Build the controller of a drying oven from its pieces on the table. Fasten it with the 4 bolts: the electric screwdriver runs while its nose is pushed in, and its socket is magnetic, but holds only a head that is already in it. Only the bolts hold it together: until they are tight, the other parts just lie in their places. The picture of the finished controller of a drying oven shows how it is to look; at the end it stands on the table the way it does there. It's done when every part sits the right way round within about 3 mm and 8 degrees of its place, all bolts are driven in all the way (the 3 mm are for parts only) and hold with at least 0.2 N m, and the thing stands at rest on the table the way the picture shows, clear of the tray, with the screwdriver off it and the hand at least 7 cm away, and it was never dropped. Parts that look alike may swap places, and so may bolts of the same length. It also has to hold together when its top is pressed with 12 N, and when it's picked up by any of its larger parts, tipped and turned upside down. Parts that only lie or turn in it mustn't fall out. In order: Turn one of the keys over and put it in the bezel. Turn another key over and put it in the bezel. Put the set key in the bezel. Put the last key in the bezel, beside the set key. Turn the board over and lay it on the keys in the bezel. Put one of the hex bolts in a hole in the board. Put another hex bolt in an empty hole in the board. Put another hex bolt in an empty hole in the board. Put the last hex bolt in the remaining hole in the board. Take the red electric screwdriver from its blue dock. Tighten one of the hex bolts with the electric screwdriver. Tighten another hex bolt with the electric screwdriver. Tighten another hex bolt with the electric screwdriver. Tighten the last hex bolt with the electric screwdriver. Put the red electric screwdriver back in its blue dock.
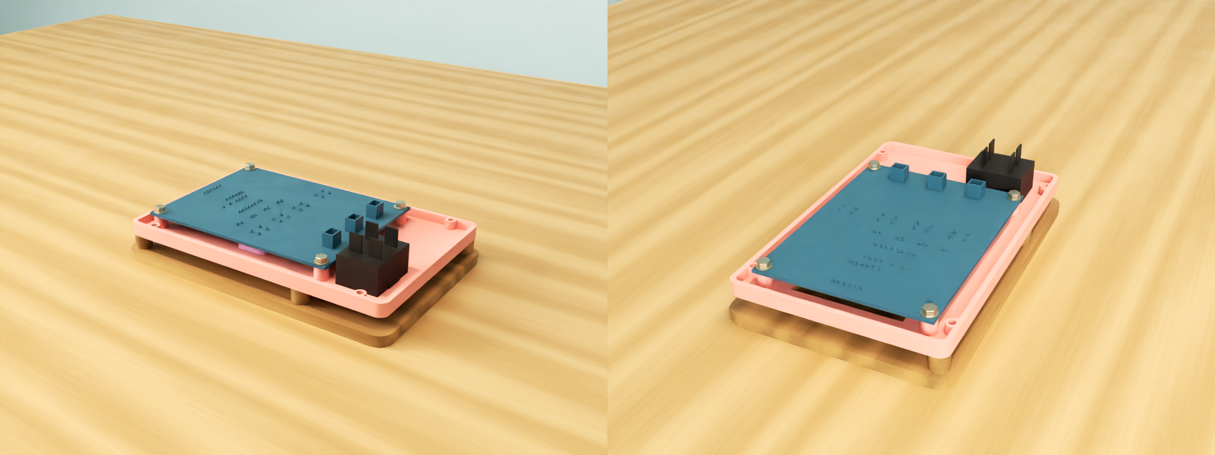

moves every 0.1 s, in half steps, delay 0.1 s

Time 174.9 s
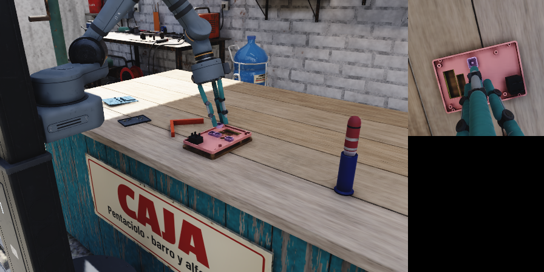C523 R512604520524594477476483405028e455492530

R504524496
R500516500
R497508500
hold
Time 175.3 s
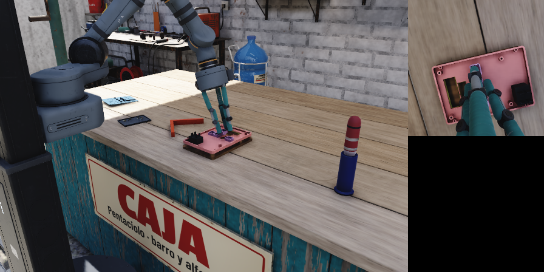C523 R515609518525594477476483404028e459495530

hold
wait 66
R500502500
R501506499
R501510499
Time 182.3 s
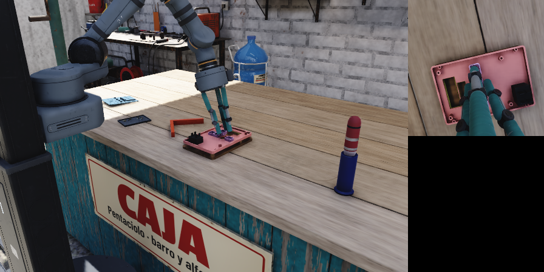C523 R515610518525594477476483404028e459495530

R500512497
R499512499
R500510500
R500508500
